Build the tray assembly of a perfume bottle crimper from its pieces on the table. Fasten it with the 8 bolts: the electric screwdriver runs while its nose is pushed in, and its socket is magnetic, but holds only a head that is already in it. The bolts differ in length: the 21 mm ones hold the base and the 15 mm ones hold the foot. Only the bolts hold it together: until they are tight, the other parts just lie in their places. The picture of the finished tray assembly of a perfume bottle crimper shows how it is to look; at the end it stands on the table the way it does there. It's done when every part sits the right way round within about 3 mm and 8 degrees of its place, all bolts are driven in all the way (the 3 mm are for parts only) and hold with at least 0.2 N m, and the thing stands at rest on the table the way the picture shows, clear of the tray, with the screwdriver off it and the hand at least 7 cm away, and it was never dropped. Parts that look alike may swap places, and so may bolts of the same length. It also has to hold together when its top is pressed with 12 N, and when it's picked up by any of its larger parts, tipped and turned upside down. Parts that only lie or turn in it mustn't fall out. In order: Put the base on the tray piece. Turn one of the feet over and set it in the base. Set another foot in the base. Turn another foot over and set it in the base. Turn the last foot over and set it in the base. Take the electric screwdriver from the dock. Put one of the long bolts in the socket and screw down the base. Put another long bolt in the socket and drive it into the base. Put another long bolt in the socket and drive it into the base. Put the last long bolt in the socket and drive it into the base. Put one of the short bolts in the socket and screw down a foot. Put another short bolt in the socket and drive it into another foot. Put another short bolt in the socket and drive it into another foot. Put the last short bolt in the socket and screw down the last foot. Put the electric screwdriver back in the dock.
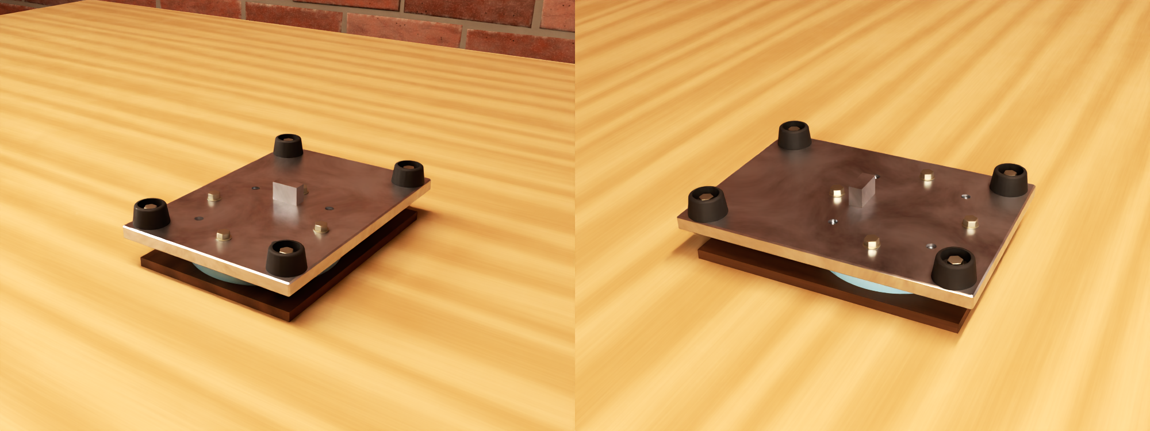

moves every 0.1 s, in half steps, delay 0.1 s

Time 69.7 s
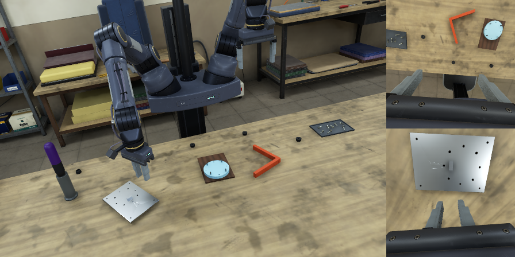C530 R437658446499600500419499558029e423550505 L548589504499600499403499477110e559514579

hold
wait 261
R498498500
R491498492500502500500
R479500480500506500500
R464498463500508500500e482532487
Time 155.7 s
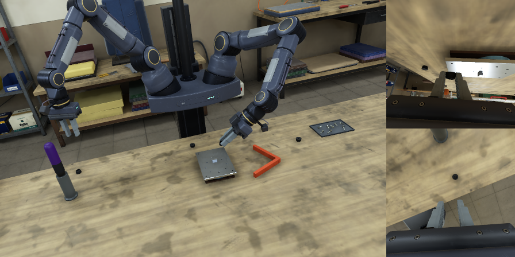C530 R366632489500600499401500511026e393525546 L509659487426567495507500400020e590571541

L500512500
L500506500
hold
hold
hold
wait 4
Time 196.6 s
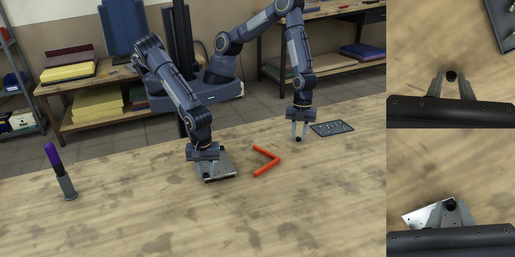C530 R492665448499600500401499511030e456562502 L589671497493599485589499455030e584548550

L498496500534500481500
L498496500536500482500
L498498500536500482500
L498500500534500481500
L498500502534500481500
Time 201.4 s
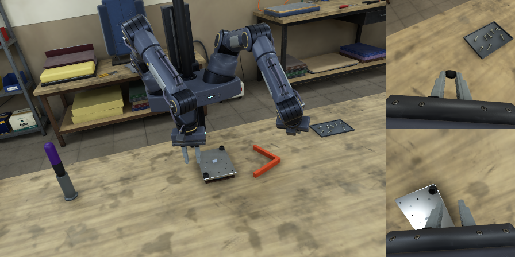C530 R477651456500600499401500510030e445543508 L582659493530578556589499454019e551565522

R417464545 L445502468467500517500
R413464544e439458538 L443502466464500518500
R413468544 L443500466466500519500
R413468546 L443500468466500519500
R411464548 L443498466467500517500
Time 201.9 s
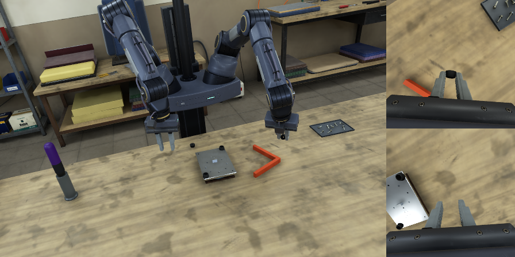C530 R457643466500600499401500511030e432533517 L568659484518593532589499454019e552556527

R413466548502502500500 L443498468467498517500
R415468548 L445498466467500517500e515474519
R424468544 L445496466466500519500
R436470540 L447496469466500519500
R456480529 L447498469467500517500
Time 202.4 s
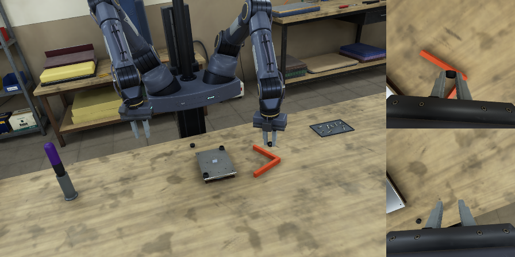C530 R434634479500600499401500511030e416522533 L552659474501600500589499455019e555546533

R473488518 L447498467467500517500
R486494508 L445496464467500517500
R495496505 L447496465466500519500
L447496469466500519500
R502498502 L446494470467500517500
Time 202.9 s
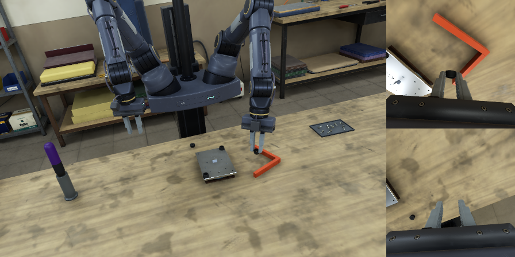C530 R430633481500600500401500511030e414520536 L537658464486594470589500455019e558544535

L444494470465500516500
L445494468465500516500
L447492469467500517500
L447490469469500517500
L454496470471500517500
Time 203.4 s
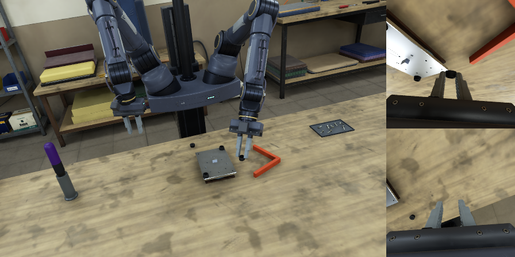C530 R430633481500600500401500511030e414520536 L523656455473578443590499456019e562549533

L461506477473500514500
L472516485480500511500
L483520493489500506500
L494518497493500503500
L500514500
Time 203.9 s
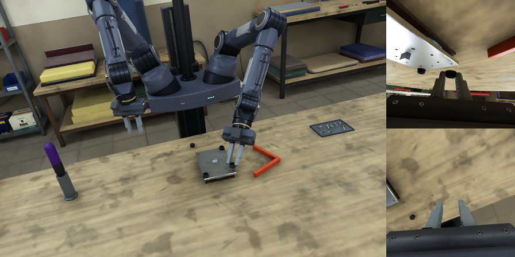C530 R430633481500600500401500511030e414520536 L516660451467566432590499456019e567560530

L500508500
hold
hold
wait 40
L499500504
L499502504
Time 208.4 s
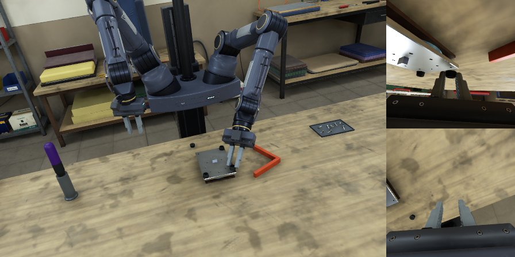C530 R430633481500600500401500511030e414520536 L516661451467566432590499456019e567562530

L501504504
L502506502
L502506502
L502504500
L500502502500500500514
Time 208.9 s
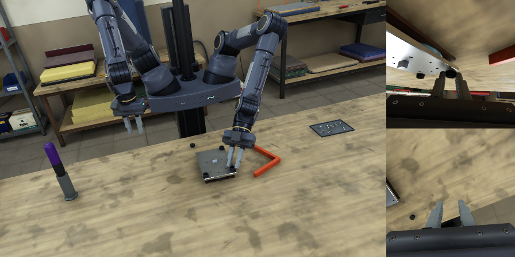C530 R430633481500600500401500511030e414520536 L516663451467566432590499456019e568563529

L500500502500500500511
hold
hold
hold
hold
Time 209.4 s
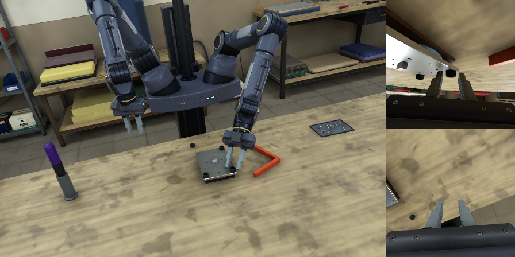C530 R430633481500600500401500511030e414520536 L516663451467566432590499456030e568563529

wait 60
R500498502498500500506
R503500505498498500500 L501494504
R509504508498494498500 L503488507
R520510514495488493500 L508478512500502498500
R531516522491482490500 L515468519501506494500
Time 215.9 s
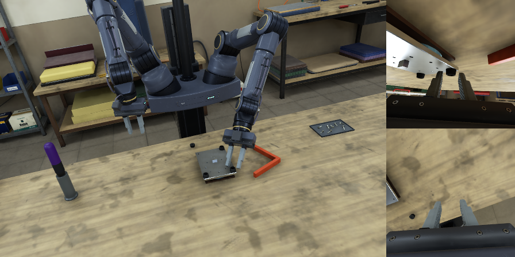C530 R432634482502600498400502507036e414520537 L517661452467566433589499455030e568561530

R538520529488476488500 L530468525500510488500
R543524532486472487500 L546474526499514482500
R547526532484470485500 L558482530500518478500
R549524533482468485500 L561488535502524474500
R549524533480470486500 L565492535503526472500
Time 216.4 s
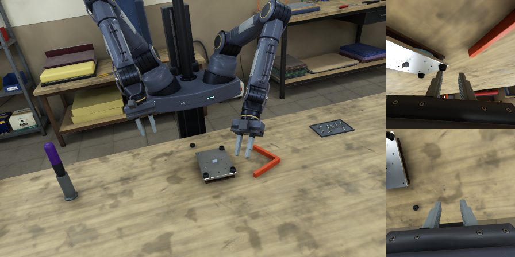C530 R442640489514598488402512484036e412520538 L527655458469571436583487445030e572553536

R547522532480470486500 L564492531503526472500
R546522530482470489500 L562492529503526472500
R545524532480470488500 L566492530503528472500
R543524536477472490500 L570494532502528474500
R542524538477472490500 L569494534504528476500
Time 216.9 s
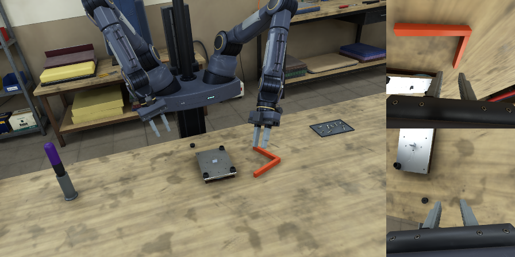C530 R454647497530593476412517455036e411522535 L544654467474580446560469426030e581548546

R545524536477472490500 L565492534504528476500e542504542
R543526536475472492500 L565488534504530476500
R543524532475474492500 L561488533504530476500
R546522530475474492500 L563488533506530477500
R542524529475476494500 L564490531506530479500
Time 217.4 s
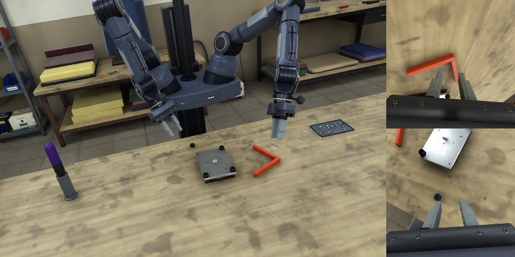C530 R466653505544583466428510432036e423527524 L562652476479587455530462413030e592548558

R538526527474480496500 L565492534505530481500e532512538
R528530523480484497500 L569494536505532481500
R518532515486490498500e545566451 L569494534507532481500
R509530508492494497500 L566490532507532481500
R504522503 L564490531507532481500
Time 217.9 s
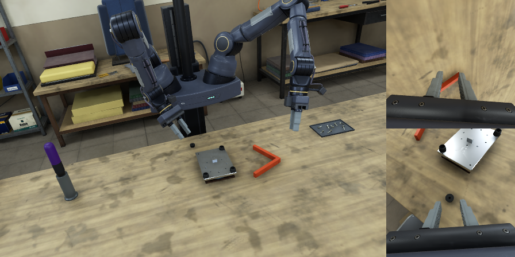C530 R474661511551576460439499421036e438542509 L580650485484593466497465406030e599550568

R500512502 L563490533507534483500
R498504502 L562492531509532485500
L563492533509534483500e513510518
L561490535509534485500
L561488537509534485500
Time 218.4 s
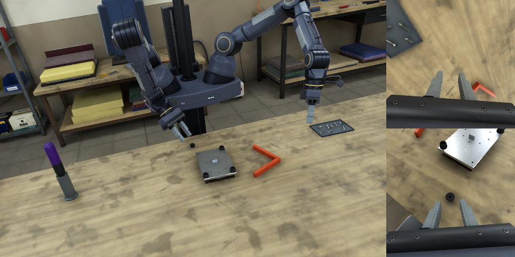C530 R474664511552575460440499420036e439547506 L599648494489597478460476411030e603552575

L563488537511534486500
L565488534510534488500
L564490531510534490500
L563488533512536490500e511516506
L561488535512534490500
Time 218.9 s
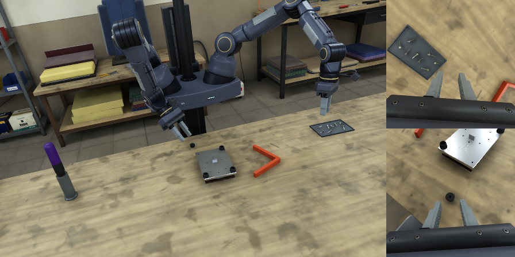C530 R474664511552575460440499420036e439547506 L615645502494599488435488425030e604552578

L557488532512532490500
L551490531510530491500
L539494523507522495500
L526496517505512497500
L515496509505506497500
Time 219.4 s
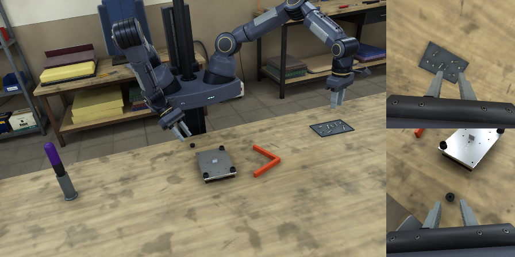C530 R474664511552575460440499420036e439547506 L628643510499600498418498443030e606555579

L504496503502504498500
L498498500
L498498502
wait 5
R500500500
R502502498
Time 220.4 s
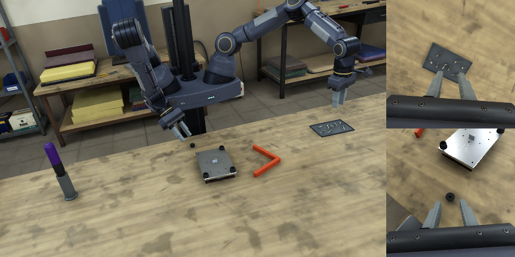C530 R474664511552575460440499420036e439547506 L630643510499600499416499445030e606555579

R507506497
R511510496
R514514492
R514518490
R514518490
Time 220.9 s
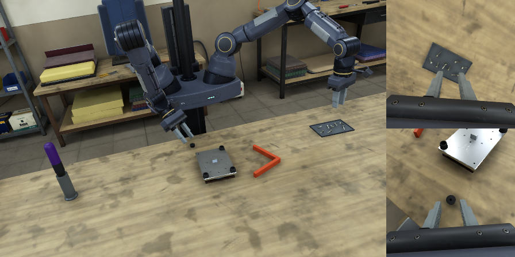C530 R476666509552575460440499420036e441550505 L630643510499600499416499445030e606555579

R514516490
R511512494
R507510497
R502504498
hold
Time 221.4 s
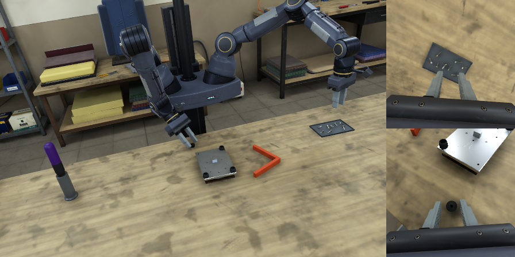C530 R480670507552575460440499420036e445553503 L630643510499600499416499445030e606555579

hold
R498500502500500500464
hold
hold
hold
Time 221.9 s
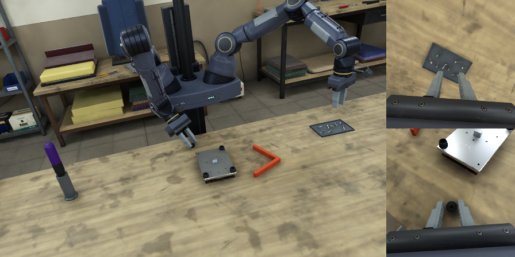C530 R480670507552575460440499420022e445554503 L630643510499600499416499445030e606555579

hold
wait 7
R498500502500500502500
R498500502503500505500
R498500500509500510500
R498498500513500517500
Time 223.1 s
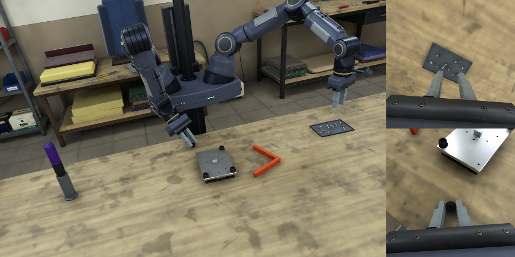C530 R480670507550577461440499420021e446553503 L630643510499600499416499445030e606555579

R498496500516500523500
R498494500520500528500
R498492500523500530500
R500492500523500532500
R500494502523500532500
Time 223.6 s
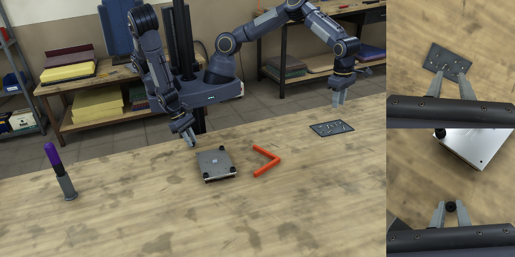C530 R480669506531592476440499420021e453539514 L630643510499600499416499445030e606555579

R499496504523500532500
R497498504523500532500
R497500504523500530500
R498500502525500531500
R496500501525500533500
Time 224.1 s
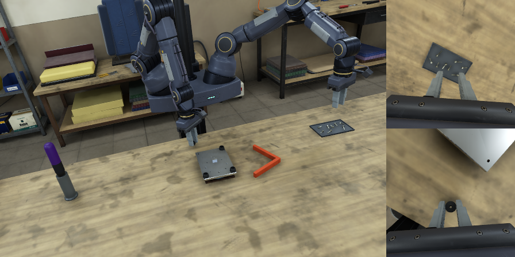C530 R481669507503600497440499420021e466534524 L630643510499600499416499445030e606555579

R495500503523500532500
R495502503523500532500
R496502501523500530500
R496502501523500530500
R495504503523500530500
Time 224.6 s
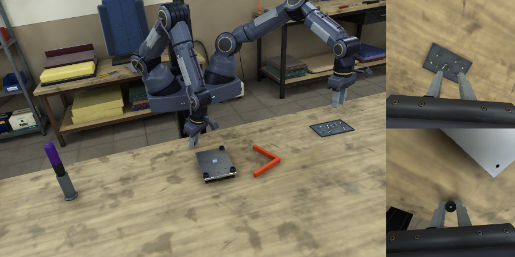C530 R480669507475595518441500420021e478541525 L630643510500600499416499445030e606555579

R497506504523500530500
R498506502523500530500
R496504501520500528500
R495504503515500521500
R495502503510500514500
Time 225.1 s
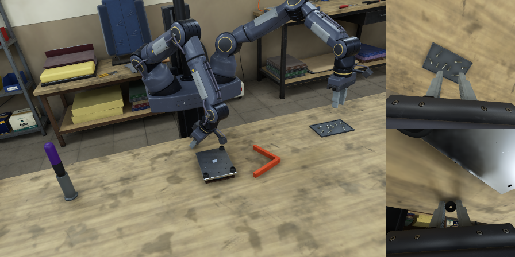C530 R480671507450578537441500419021e488558521 L630643510499600499416499445030e606555579

R498500502507500507514
R498500502504500503508
R498500502500500500500
hold
hold
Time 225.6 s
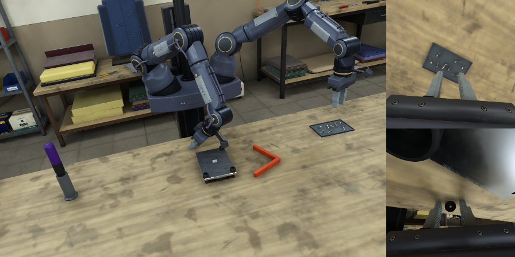C530 R480671508447575539441500419035e489561520 L630643510499600499416499445030e606555579

hold
hold
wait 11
R498500502498500498500
R498498502497500495500
R498498502492500488500
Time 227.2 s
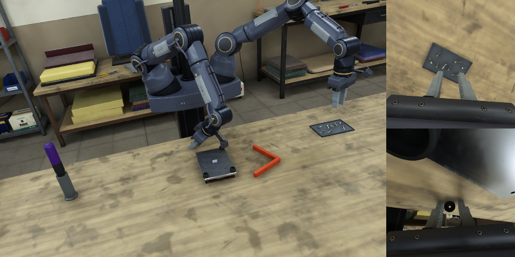C530 R480671507447576538441500419029e489560520 L630643510499600499416499445030e606555579

R498498502487500482500
R498498502484500477500
R498496502480500472500
R498496502477500470500
R498496502477500468500
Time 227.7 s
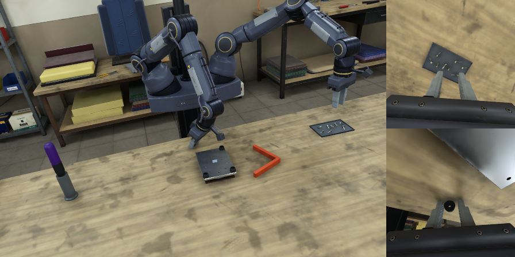C530 R480671508464589527441500420029e482547523 L630643510499600499416499445030e606555579

R498496502477500470500
R500496502477500470500
R500496502477500470500
R498496502477500468500
R496498501477500470500
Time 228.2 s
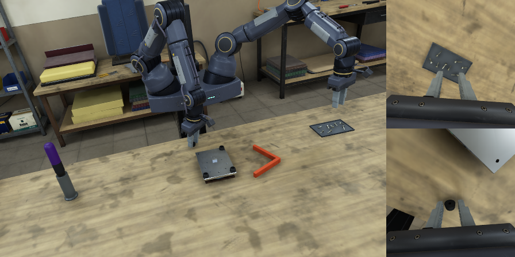C530 R480670508488599508440499420029e473538525 L630643510499600499416499445030e606555579

R498498502477500470500
R498500502477500470500
R498500502477500468500
R498500502477500468500
R498498502477500470500
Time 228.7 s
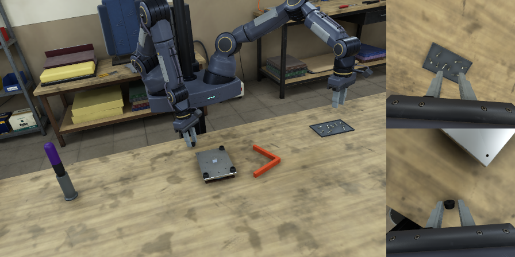C530 R479670508516598487440499420029e461535520 L630643510499600499416499445030e606555579

R498500502475500469500
R498502502477500468500
R498502502477500468500
R496502501477500468500
R498502502477500470500
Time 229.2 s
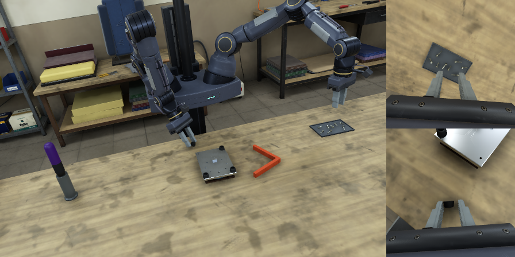C530 R479670508542585467440499420029e449545508 L630643510499600499416499445030e606555579

R500502500480500472500
R500502500485500479500
R498500500488500486500
R498500502493500493500
hold
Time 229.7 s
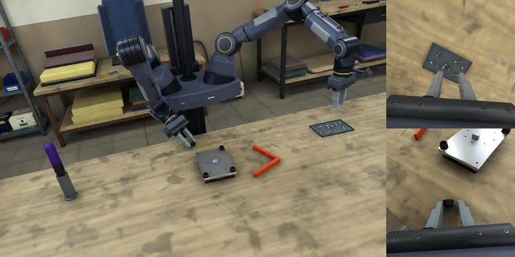C530 R479671508558568455440499420029e441562499 L630643510499600499416499445030e606555579

hold
R500500502500500500500
R500500502500500500472
hold
hold
hold
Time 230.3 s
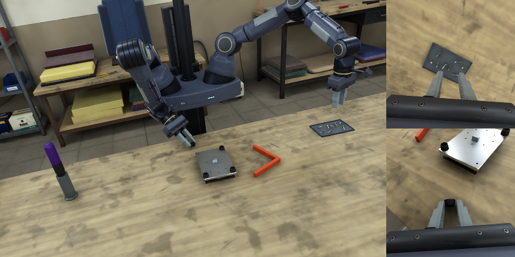C530 R479671508559567454439499420020e440563498 L630643510499600499416499445030e606555579

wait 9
R498498500
R498490500
R500478500
R500460502500500498500
R498446502502502498500
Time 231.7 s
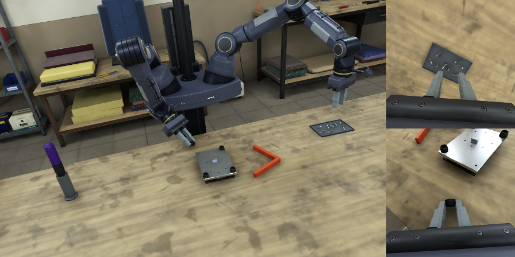C530 R479669508559567454439499420020e440560499 L630643510499600499416499445030e606555579

R498446498509504495500
R503454494515506494500
R504472490522510492500
R502486490528514489500
R500496488530514489500
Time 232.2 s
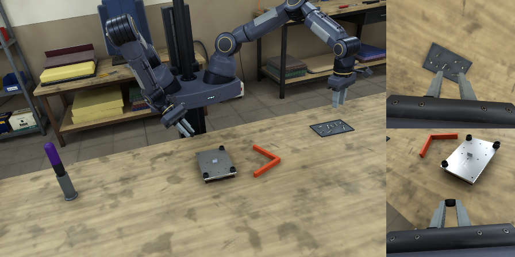C530 R479657507559569458436510424020e433543508 L630643511499600499416499445030e606555579

R502498486530516489500
R502500486532516489500
R502500488532516491500
R502498488532516491500
R502500488532516491500
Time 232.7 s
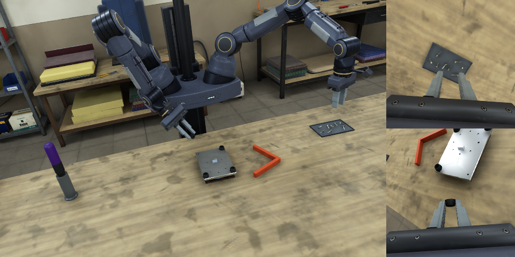C530 R480657503561573470428536441020e421540512 L630643510499600499416499445030e606555579

R502500486532518491500
R502500488534518494500
R502500490534516494500
R502500490531516495500
R502498488531518495500
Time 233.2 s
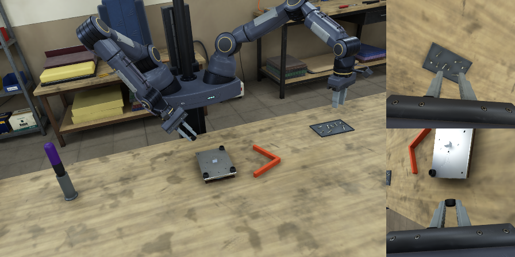C530 R482657500562576483424555467020e404546513 L630643510499600499416499445030e606555579

R504498489531518495500
R502498486533518496500
R502498486533518498500e455558500
R502496488531518497500
R502496488531518497500
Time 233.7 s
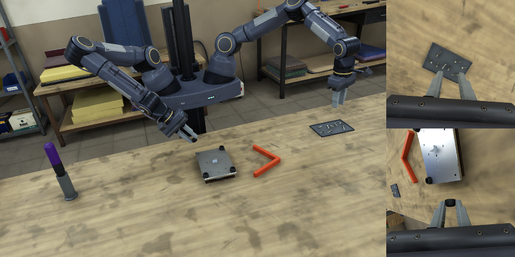C530 R482657496563577497423563502020e387563514 L630643510499600499416499445030e606555579

R502496490533516499500
R504496489535516500500
R502496486532518501500
R502496486532518501500
R502494488532516503500
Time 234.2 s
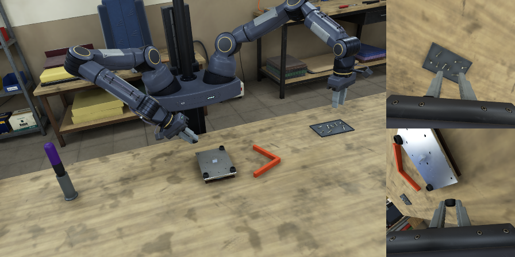C530 R483656493564576510425558532020e387569512 L630643510500600499416499445030e606555579

R502496486532516503500
R502496486532518503500
R500498488532518503500
R502498490532516505500
R504498490534516506500e517516485
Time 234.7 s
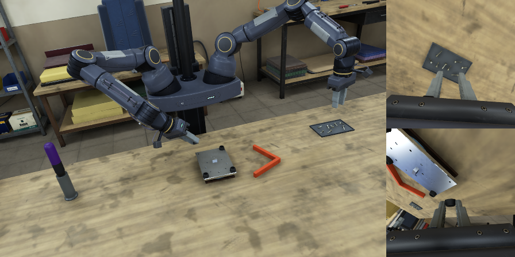C530 R484655490564573522431544557020e389571510 L630643510500600499416499445030e606555579

R502496488533516508500
R500498486531514507500
R503496484531514507500
R502498486531516509500
R502504488529514509500
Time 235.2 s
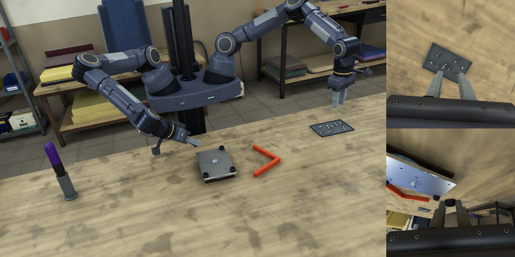C530 R485655486564568536439516577020e396574505 L630643510500600499416499445030e606555579

R501512492523510506500
R501520494515508505500
R500526498510504504500
R500522500
R500516500e501520496
